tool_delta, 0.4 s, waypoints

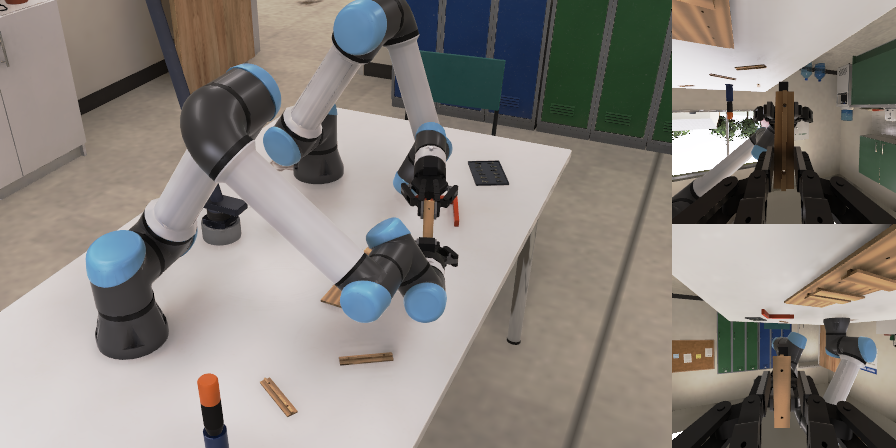R 181 870 1331, 12 20 97, -99 1 12, 30. L 192 820 1410, -12 19 -98, 99 0 -12, 22. Camera 1013, -1 52 85, 100 2 0

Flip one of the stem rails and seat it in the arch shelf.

R463497519500499499500 L500500500500500500495
